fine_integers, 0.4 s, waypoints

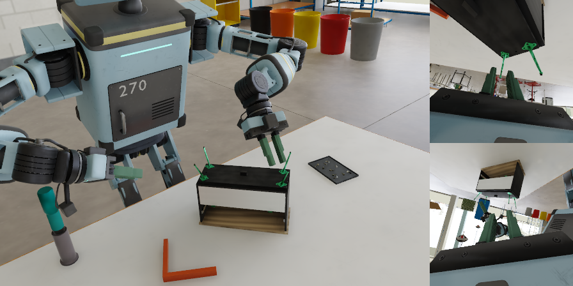R 467 -239 277, 1 86 -50, -88 -23 -42, 22. L 571 109 214, 63 -17 -76, 21 98 -4, 22. Base. Camera 1144 -478 716, -72 50 -48, 60 80 -7
46677,-23875,27739,-18552,11084,6230,2183,57103,10913,21419,2379,24219,-1458,2189,0,0,0

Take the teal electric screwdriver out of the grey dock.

46621,-23631,27828,-18577,11081,6215,2183,57053,11137,21423,2369,24234,-1486,2189,-972,4299,-696
